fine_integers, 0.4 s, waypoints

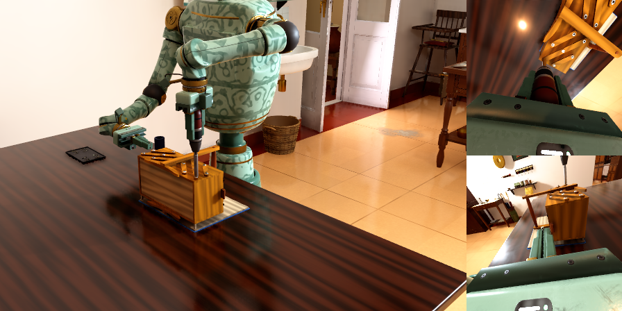R 443 50 136, -9 99 -12, 100 9 0, 2. L 541 418 293, 0 0 -100, -96 -27 0, 35. Base. Camera 1432 1478 757, -65 -67 -36, -72 70 1
44344,5017,13586,-12246,-13447,-10895,163,54092,41765,29326,-24980,19028,67,3538,0,0,0

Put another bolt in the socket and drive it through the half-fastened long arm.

44395,5051,13546,-12251,-13443,-10887,0,54136,41765,29074,-24981,19031,-42,2543,1,-34,0
